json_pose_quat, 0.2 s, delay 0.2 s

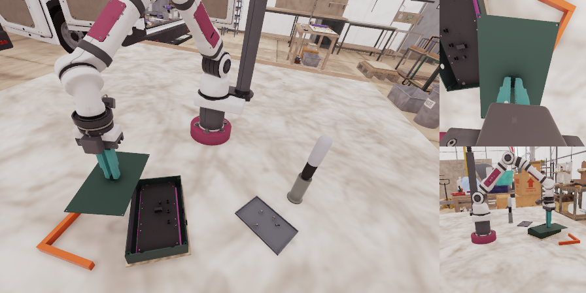R 408 -148 869, -1 -1 -100, 22 -98 1, 7. Camera 697 155 1258, -78 -12 -62, -23 97 10
{"arm": {"position": [0.408, -0.148, 0.869], "rotation": [0.004, 0.994, 0.111, -0.005], "gripper": 0.007}}

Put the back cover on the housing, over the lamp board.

{"arm": {"position": [0.461, -0.098, 0.866], "rotation": [0.001, 0.976, 0.217, -0.003], "gripper": 0.000}}
